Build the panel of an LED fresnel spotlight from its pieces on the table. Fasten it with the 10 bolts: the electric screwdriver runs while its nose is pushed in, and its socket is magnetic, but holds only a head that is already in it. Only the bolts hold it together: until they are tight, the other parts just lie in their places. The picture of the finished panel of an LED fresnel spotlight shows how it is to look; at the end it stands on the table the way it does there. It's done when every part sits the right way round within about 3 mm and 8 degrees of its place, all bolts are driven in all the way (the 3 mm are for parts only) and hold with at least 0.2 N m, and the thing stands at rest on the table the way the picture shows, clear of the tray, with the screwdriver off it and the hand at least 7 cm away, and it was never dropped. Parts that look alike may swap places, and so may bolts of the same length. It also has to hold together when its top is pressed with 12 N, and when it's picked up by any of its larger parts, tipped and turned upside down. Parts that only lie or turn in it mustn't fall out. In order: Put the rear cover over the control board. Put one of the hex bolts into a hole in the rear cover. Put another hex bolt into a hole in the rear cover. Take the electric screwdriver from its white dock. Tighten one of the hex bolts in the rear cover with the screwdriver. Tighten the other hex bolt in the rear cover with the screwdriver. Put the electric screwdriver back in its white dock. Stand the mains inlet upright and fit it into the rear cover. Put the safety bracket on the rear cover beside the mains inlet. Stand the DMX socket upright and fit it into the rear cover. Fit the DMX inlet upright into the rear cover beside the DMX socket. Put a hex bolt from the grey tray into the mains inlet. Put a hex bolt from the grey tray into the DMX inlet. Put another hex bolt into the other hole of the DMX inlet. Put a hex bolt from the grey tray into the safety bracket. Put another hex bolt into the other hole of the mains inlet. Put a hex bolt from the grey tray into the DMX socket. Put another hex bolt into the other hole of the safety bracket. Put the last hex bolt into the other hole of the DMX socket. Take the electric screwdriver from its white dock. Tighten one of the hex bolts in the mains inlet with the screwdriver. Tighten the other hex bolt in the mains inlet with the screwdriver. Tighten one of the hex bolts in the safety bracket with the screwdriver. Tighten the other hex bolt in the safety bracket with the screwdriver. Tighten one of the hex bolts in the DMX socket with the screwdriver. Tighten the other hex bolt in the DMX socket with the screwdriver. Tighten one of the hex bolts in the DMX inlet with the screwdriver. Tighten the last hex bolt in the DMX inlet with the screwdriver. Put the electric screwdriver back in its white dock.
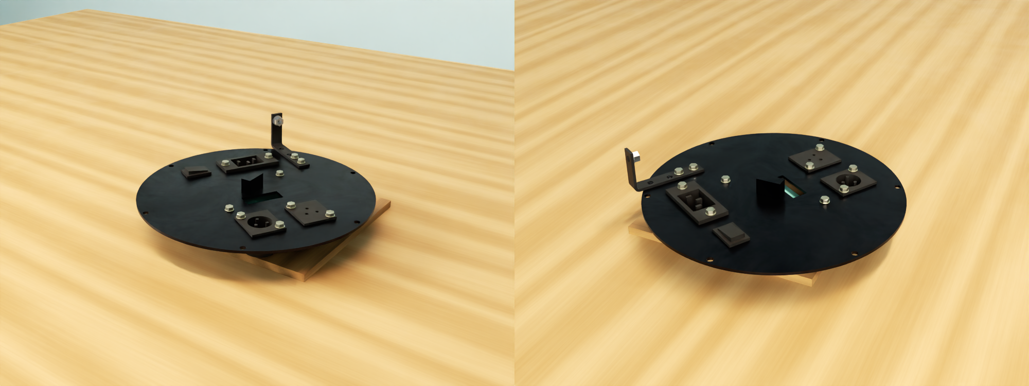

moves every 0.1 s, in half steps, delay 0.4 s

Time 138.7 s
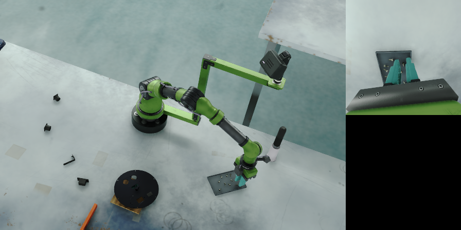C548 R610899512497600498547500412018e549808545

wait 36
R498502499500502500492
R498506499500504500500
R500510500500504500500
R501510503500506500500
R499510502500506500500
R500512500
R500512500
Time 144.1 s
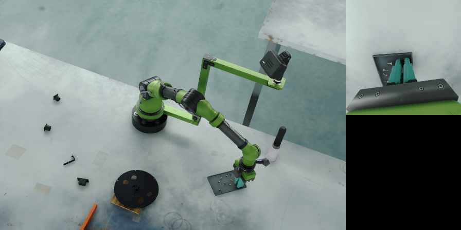C548 R610904512497600499543500410010e550810544

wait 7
R500502500
hold
hold
R500502500500500500497
hold
hold
hold
R500502500500500500497
hold
hold
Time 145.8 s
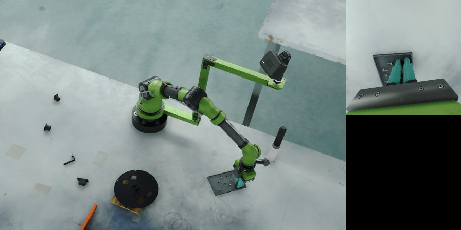C548 R610904512497600499543500410010e552809546

hold
hold
hold
R500502500500500500505
Re518494520
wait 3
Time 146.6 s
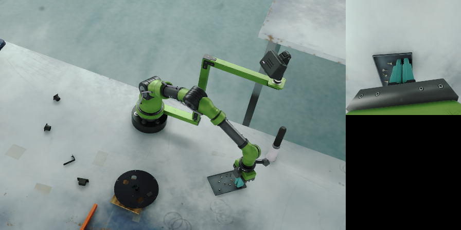C548 R610904512497600499543500410006e552809546

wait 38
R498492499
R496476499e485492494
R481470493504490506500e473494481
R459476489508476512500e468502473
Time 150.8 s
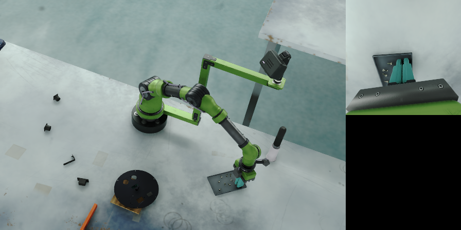C548 R610904512497600499543500410006e554808549

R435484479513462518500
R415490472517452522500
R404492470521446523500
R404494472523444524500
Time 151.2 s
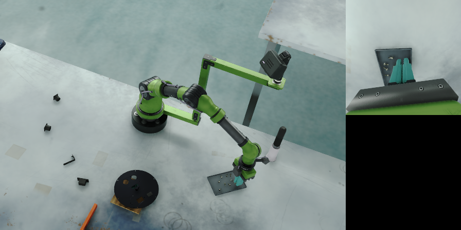C548 R607899511494600500548503412006e551807547

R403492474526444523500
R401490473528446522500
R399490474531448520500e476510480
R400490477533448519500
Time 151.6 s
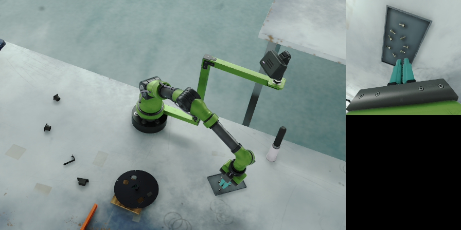C548 R592897506480598507571519432006e545808542

R401492479538450519500
R401492479540452518500
R399490478544452515500
R400488481544454515500
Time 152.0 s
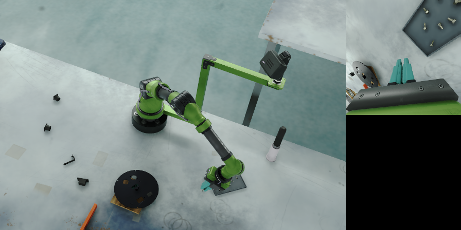C548 R570895501461591515586541471006e541809539

R401488484546456513500
R403488484549458512500
R403488484551462511500
R402488486551462511500
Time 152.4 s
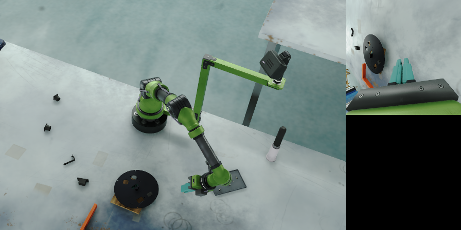C548 R546893495442578523581554522006e537811536

R402488488554464510500
R404488489557470509500
R408488488555474508500
R414490489553474507500
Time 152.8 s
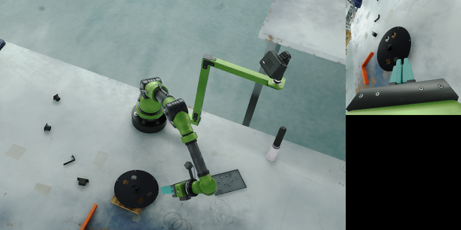C548 R528891492430565529567546558006e534813533

R430498492545478506500
R455510495530486505500
R477520498516494502500
R492524499
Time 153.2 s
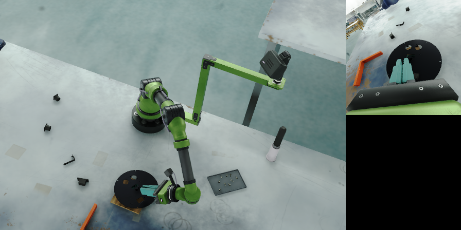C548 R504888490418545534546517587006e532817530

R499520502
Re493502497
R500502500
hold
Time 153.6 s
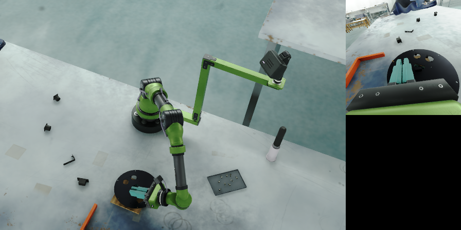C548 R496890489413536535538500593006e531821528

hold
hold
hold
hold
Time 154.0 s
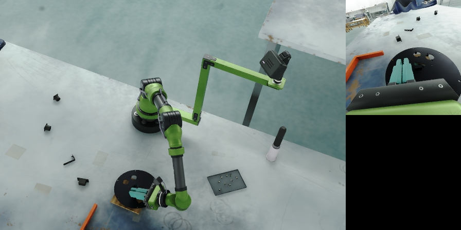C548 R496892489413536535538500593006e530823527

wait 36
R501500498503500499500
R501500498503500497500
hold
hold
hold
hold
hold
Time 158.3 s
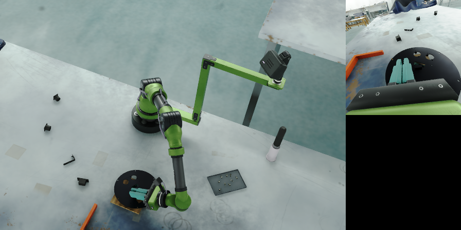C548 R496892489414536536538498593006e530823527

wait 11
R500502500
R500504500
R500506500
R500506500
R500504500
R500504500
hold
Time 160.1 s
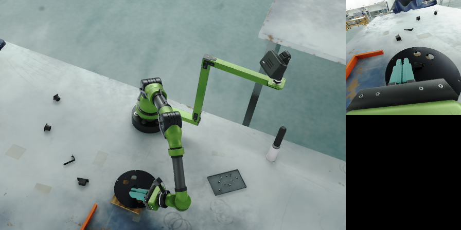C548 R496893489414536536538498593006e530823527

R500502500
hold
hold
hold
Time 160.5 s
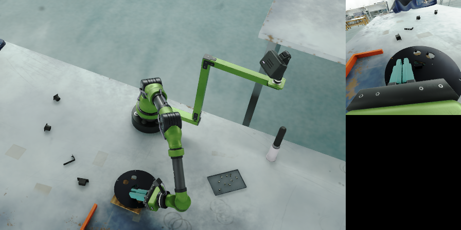C548 R496894489414536536538498593006e530824527

hold
Re531502510
hold
hold
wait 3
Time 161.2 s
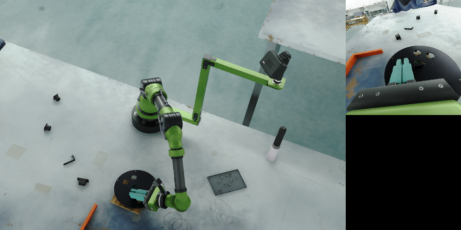C548 R496894489414537536538498593006e532824527

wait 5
R500500500500500500515
R500500500500500500506
hold
hold
hold
R500500500500500500495
hold
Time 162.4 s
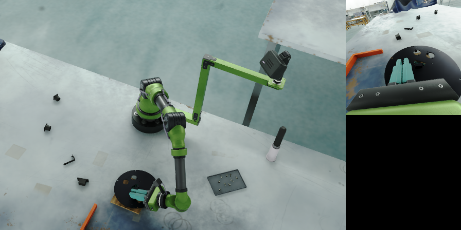C548 R496894488414537536538498593006e534824528

hold
hold
hold
R500500500500500500497
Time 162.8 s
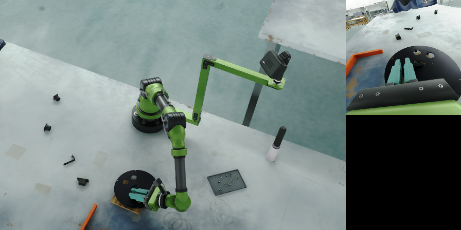C548 R496894488414537536538498593012e534824528

hold
hold
R500500500500500500507
hold
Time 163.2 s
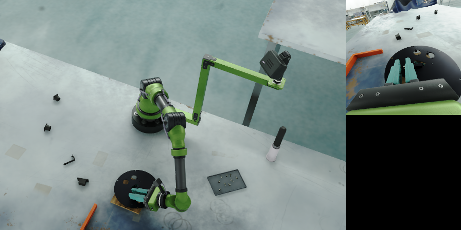C548 R496894488414537536538498593015e534824528

hold
hold
hold
hold
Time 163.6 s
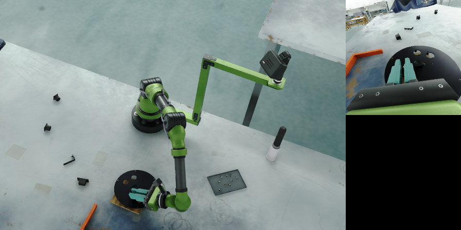C548 R496894488414537536538498593012e534824528

hold
hold
hold
hold
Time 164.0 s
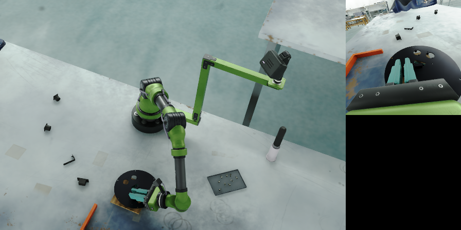C548 R496894488414537536538498593012e534824528

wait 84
R500498500
R502486501
R504472500501498498500
R521468502506494490500
R540470507513488477504
R565472514520482465500
R583474517525478456500
R592480518529476453500
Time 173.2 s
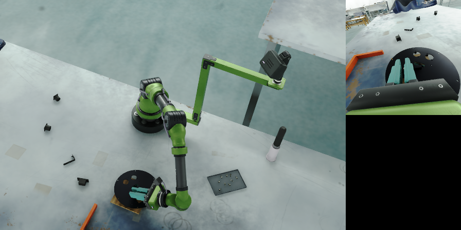C548 R496891489414537535537498593012e534822529

R593484519529472451500
R593492519525468452500
R593498519522466455500
R593502521520464454500
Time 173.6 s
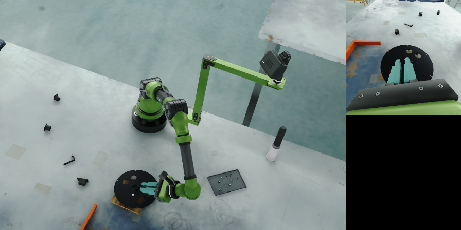C548 R507885491419550531525481595012e534811534

R592504522520464454500
R592504522515462456500
R594504523510458457505
R594506523508456456500
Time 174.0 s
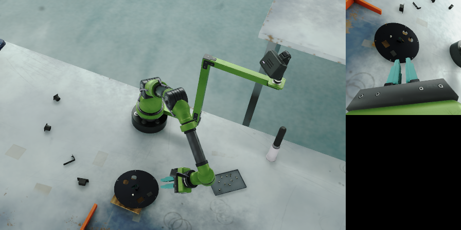C548 R527883495434570527493459591016e533803539

R591512524508454458500
R592520527504454461500
R592526527502452462497
R592534527497452463500
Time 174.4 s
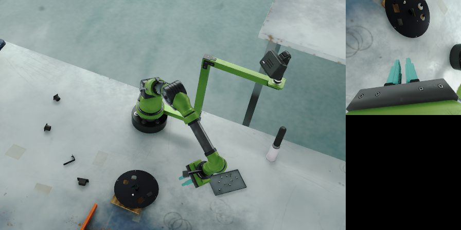C548 R550883500456588519449458575016e531798543

R590540528495452464500e490508488
R578540526495460468507
R559538518497468475500
R532534510499482487500
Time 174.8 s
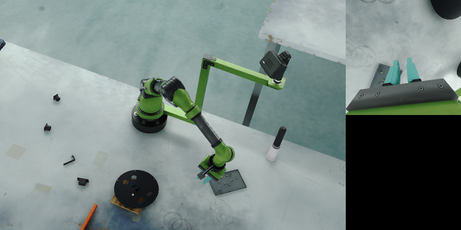C548 R570887506478597511417476550021e529797544

R510530502
R500518500
R500508500
hold
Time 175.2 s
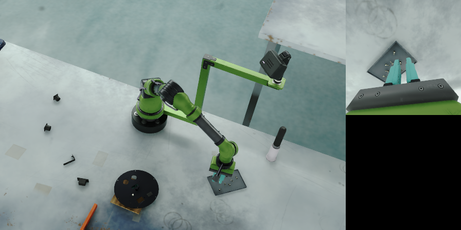C548 R586896511499600504402498522018e528799541

hold
hold
hold
hold
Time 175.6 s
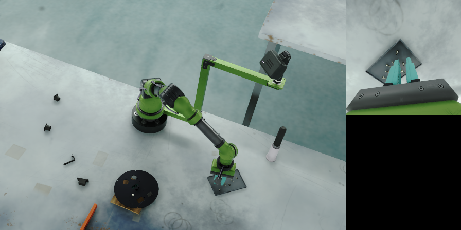C548 R588900511500600504402500520018e529801540

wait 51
R500500500501500498495
R500504500499504497500
R500510500498508499500
R501512498500508500500
R501512498500504500497
R501512498
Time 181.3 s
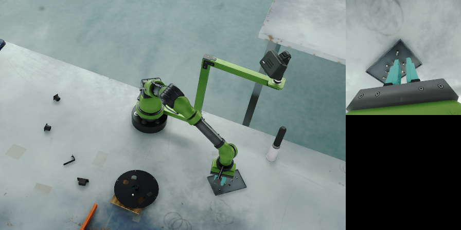C548 R588900511501600504402500520018e529801540

R500512500
R500508500
R499502502500500500497
hold
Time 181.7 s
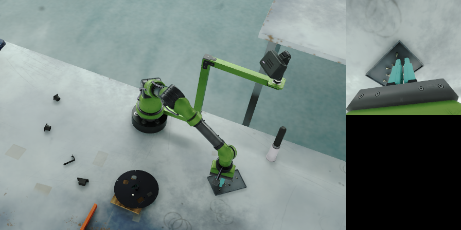C548 R588902511502600503403501524010e529802539

R500502500500502500497
hold
R500502500500500500500
hold
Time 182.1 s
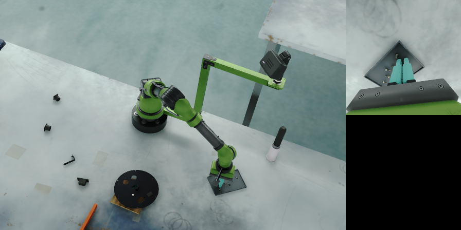C548 R588904511502600503403501524006e530803539

R500502500500500500505
hold
hold
hold
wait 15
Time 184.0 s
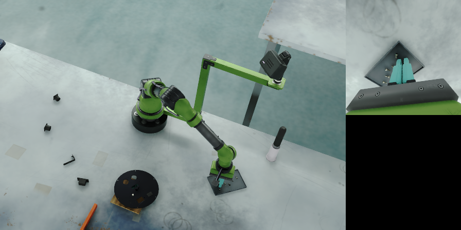C548 R588904511502600503403501525006e530803539

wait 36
R500496500
R498484499
R492472499499502502500
R470470495498512512500
R445476492498524523500
R420484491496536533500
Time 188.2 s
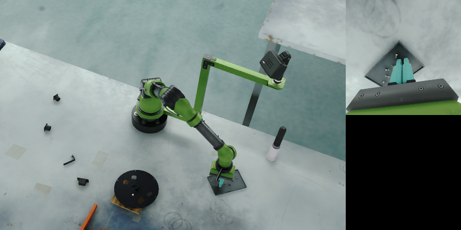C548 R588903511502600503403501525006e530802539

R401488490493542540500
R394488491490544543500
R394488491487544544500
R394486491483544545500
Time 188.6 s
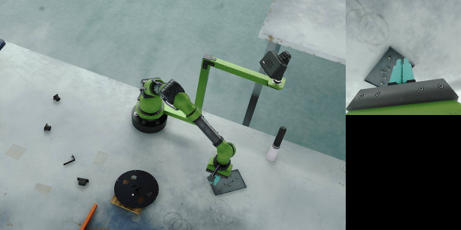C548 R582898510494600502406493534006e529798542

R394486491481542544500
R396488492476538545500
R398486493472536545500
R399486495470536544500
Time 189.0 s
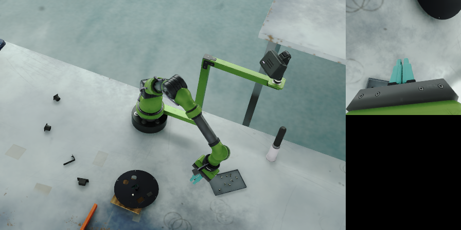C548 R557895508461592502431469566006e531795546

R398484497468534544500
R400484498466530543500
R402484499465526542500
R406484498463522541500
